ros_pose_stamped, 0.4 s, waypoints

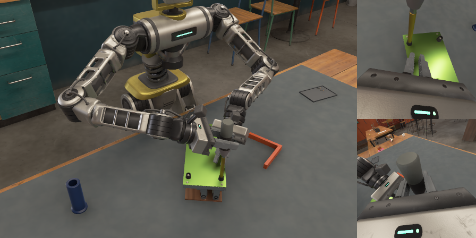R 550 -177 220, 46 82 -34, 87 -49 0, 33. L 497 -157 94, 32 -67 -67, -90 -43 0, 13. Base. Camera 998 -710 785, -64 50 -59, 61 79 1
right_pose: {position: {x: 0.5499, y: -0.1774, z: 0.2200}, orientation: {x: -0.706, y: -0.413, z: -0.497, w: 0.290}}
right_gripper: {position: 0.0330}
left_pose: {position: {x: 0.4969, y: -0.1568, z: 0.0936}, orientation: {x: 0.773, y: -0.486, z: 0.345, w: 0.217}}
left_gripper: {position: 0.0127}
base: {forward: 0.0000, left: 0.0000, turn_left: 0.000}

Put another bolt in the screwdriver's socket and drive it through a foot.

right_pose: {position: {x: 0.5498, y: -0.1763, z: 0.2133}, orientation: {x: -0.707, y: -0.412, z: -0.495, w: 0.292}}
right_gripper: {position: 0.0231}
left_pose: {position: {x: 0.4974, y: -0.1570, z: 0.0840}, orientation: {x: 0.773, y: -0.486, z: 0.345, w: 0.218}}
base: {forward: -0.0001, left: 0.0000, turn_left: 0.000}
